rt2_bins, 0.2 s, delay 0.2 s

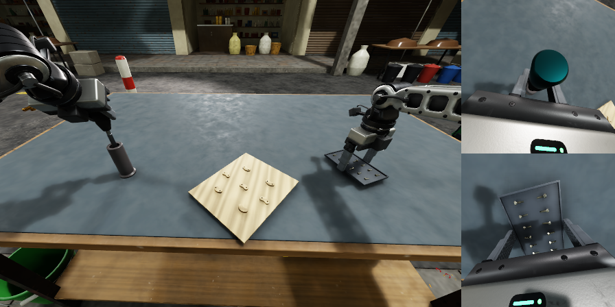R 561 -363 24, 0 -1 -100, 38 -92 1, 96. L 512 342 191, 68 18 -71, 25 -97 0, 35. Base. Camera 128 4 376, 79 4 -61, 5 -100 0

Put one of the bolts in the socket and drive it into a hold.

0 104 138 128 128 128 128 57 127 117 149 128 131 119 255 128 128 128
